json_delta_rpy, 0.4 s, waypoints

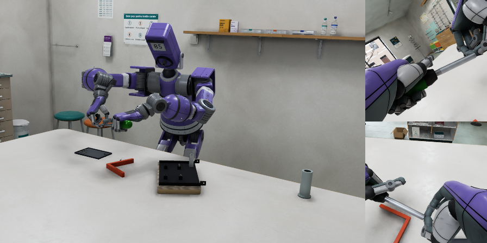R 663 -82 923, -3 49 -87, 87 -43 -26, 0, tips 16 41 105, 19 53 108, 7 45 63, -10 43 56. L 744 13 911, 28 -30 -91, -67 62 -40, 0, tips 65 -96 79, 21 -30 72, 5 -28 60, -11 -25 55. Base. Camera 2004 725 1324, -92 -31 -23, -33 94 4

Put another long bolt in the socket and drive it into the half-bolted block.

{"right": {"position": {"x": -0.7, "y": 0.9, "z": 2.1}, "rotation": {"roll": 0.2, "pitch": -0.3, "yaw": 0.3}, "thumb": {"thumb_x": 6.0, "thumb_y": 13.0, "thumb_z": -8.0}, "index": {"index_x": 3.0, "index_y": -12.6, "index_z": -8.4}, "middle": {"middle_x": 0.0, "middle_y": 0.0, "middle_z": -0.1}, "ring": {"ring_x": 0.0, "ring_y": 0.0, "ring_z": -0.1}}, "left": {"position": {"x": -2.0, "y": -4.1, "z": -0.1}, "rotation": {"roll": 0.6, "pitch": -0.3, "yaw": -0.1}, "thumb": {"thumb_x": -0.3, "thumb_y": 0.1, "thumb_z": 1.0}, "index": {"index_x": 0.7, "index_y": -0.7, "index_z": -5.9}, "middle": {"middle_x": 0.5, "middle_y": -3.7, "middle_z": -1.5}, "ring": {"ring_x": -0.7, "ring_y": -3.7, "ring_z": -4.3}}}
